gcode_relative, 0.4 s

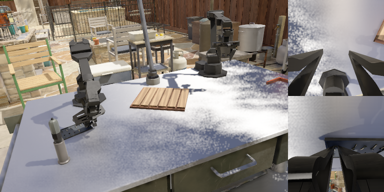R 404 -525 20, -53 -21 -82, 36 -93 0, 8. L 326 350 191, 8 -4 -100, -42 -91 0, 54. Camera 1384 -551 574, -86 29 -41, 35 93 -8

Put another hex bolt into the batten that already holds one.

T1 G91 G1 X-0.5 Y-0.7 Z-1.8 A0.1 B0.0 C-2.5 S8.1
